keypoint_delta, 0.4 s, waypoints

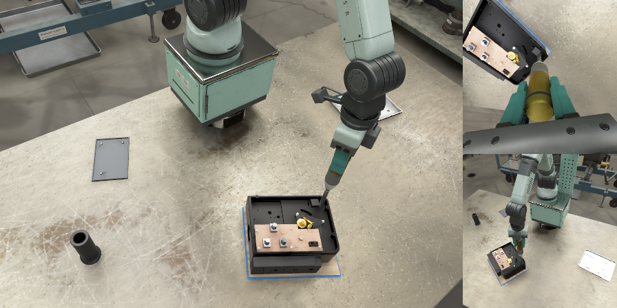R 284 586 438, 7 99 -7, 56 2 83, 33. Camera 829, 6 80 60, 100 -8 0

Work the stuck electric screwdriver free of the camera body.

R498503499520501528483499473
